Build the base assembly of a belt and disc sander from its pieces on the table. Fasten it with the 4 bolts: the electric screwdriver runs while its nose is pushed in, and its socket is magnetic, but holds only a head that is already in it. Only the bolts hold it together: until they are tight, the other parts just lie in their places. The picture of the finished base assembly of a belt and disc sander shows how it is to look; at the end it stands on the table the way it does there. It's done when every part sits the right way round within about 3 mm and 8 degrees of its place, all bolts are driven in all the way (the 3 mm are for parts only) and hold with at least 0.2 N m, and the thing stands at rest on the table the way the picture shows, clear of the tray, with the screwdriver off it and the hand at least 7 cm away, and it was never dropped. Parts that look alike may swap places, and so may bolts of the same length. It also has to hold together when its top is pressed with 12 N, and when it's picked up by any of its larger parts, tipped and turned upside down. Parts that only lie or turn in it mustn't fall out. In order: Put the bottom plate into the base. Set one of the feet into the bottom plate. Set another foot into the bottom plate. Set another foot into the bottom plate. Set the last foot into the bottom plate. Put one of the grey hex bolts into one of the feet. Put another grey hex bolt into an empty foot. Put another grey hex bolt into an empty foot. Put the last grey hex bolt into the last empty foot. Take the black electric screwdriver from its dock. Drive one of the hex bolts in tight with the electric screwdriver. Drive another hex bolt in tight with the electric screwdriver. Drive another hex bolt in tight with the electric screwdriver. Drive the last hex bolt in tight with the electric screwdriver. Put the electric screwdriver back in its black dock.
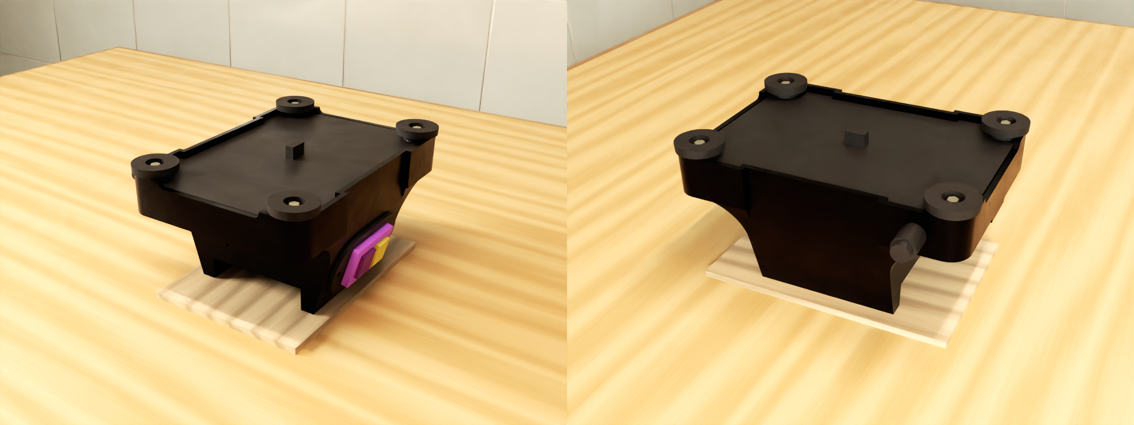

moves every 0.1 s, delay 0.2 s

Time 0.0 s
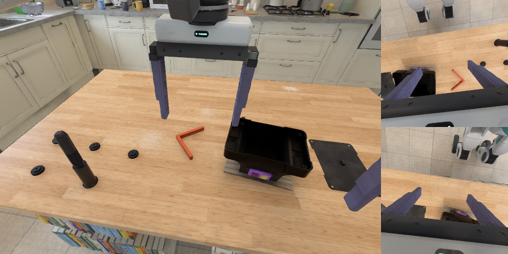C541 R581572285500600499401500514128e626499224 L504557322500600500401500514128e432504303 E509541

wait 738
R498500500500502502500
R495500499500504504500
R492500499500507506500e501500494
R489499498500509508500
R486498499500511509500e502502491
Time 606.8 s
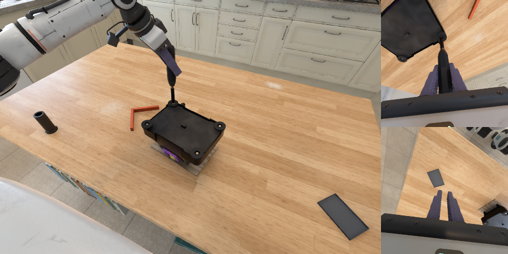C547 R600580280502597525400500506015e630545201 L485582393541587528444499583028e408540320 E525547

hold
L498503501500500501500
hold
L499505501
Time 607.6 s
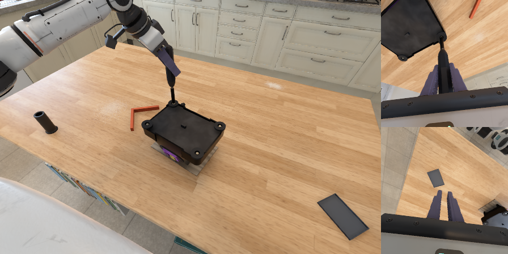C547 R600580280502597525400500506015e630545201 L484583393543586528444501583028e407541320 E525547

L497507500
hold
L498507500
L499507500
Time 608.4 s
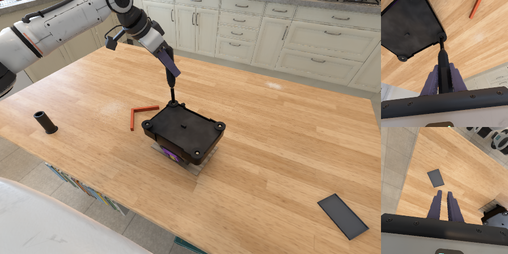C547 R600580280502597525400500506015e630545201 L484583393543586528444500583028e407541320 E525547

L498508502
L497508502
hold
L497508502
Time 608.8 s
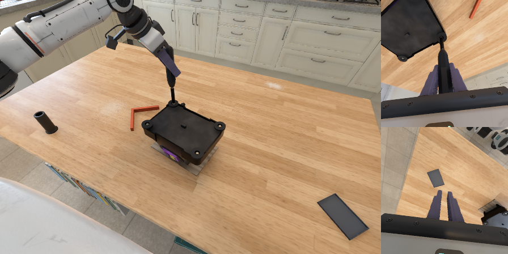C547 R600580280502597525400500506015e630545201 L484583393543586528444501583028e407541320 E525547

L497509501
L497509500
L498509499
L499509500
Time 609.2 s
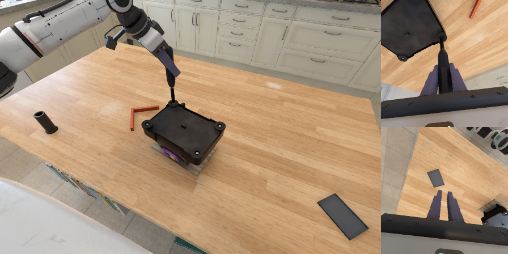C547 R600580280502597525400500506015e630545201 L484583393543586528444501583028e406541320 E525547

L500510500
L500510501
L500510502
L499510503
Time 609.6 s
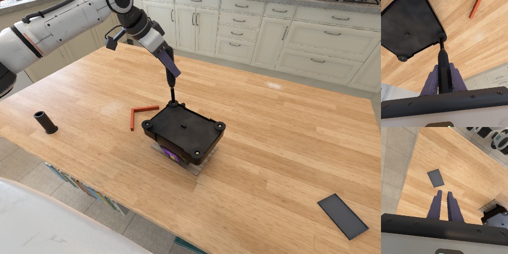C547 R600580280502597525400500506015e630545201 L484583393542586529444500583028e407541320 E525547

L498510503
L497511502
hold
L497511501
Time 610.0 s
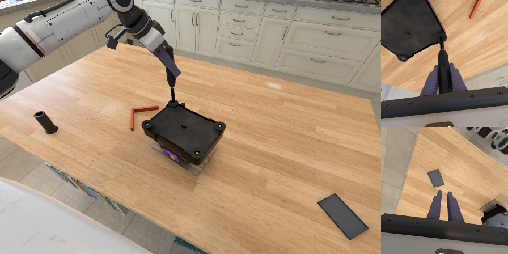C547 R600580280502597525400500506015e630545201 L484583394543586528444501583028e407541321 E525547

hold
L498511501
hold
L498512501
hold
L498512501
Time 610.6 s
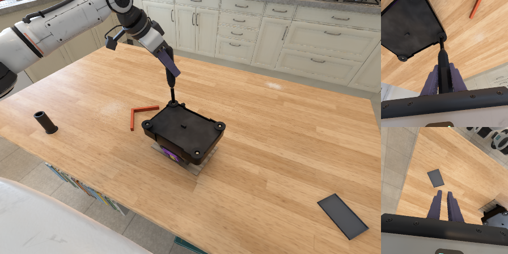C547 R600580280502597525400500506015e630545201 L484583393543586528444501583028e407541320 E525547

hold
hold
L498513501
hold
hold
hold
L498514501
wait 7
L498510501
L498502501
L498494501
L498490501
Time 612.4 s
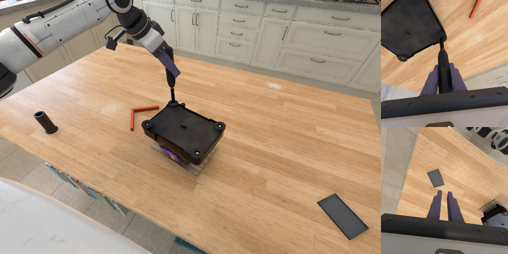C547 R600580280502597525400500506015e630545201 L484582393543586528444501583028e407541320 E525547

L499486500
L500483500
L500487500
hold
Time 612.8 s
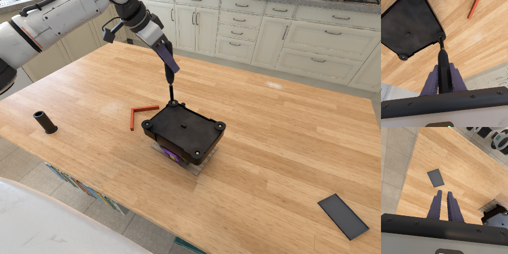C547 R600579280502597525400500506015e630544201 L484578393541587528444500583028e408539320 E525547

hold
hold
hold
hold
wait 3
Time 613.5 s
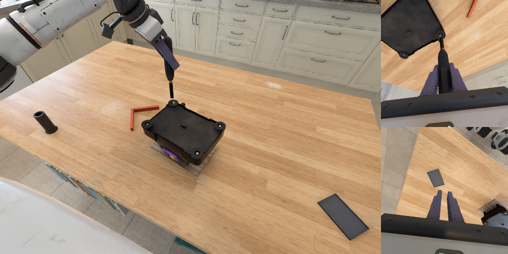C547 R600580280502597525400500506015e630545201 L484576393542586528444500583028e408539320 E525547

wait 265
L499501500500500498500
L498503500499500497500
L497504500499500497500
L497503500500499497500
L497503500500500497500
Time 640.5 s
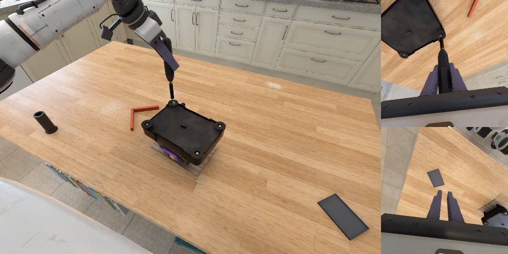C547 R600580280502597525400500506015e630545201 L483577393544585527444502583028e406540320 E525547

L497502499500500497500
L497503500500500497500
L497502500499500497500
L496501500499500496500
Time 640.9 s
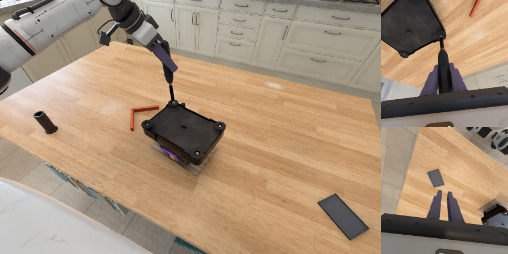C547 R600580280502597525400500506015e630545201 L482579393548583528444505583028e404542318 E525547

L496501500500500496500
L495502500500500497500
L496501500500500497500
L496501500500500496500
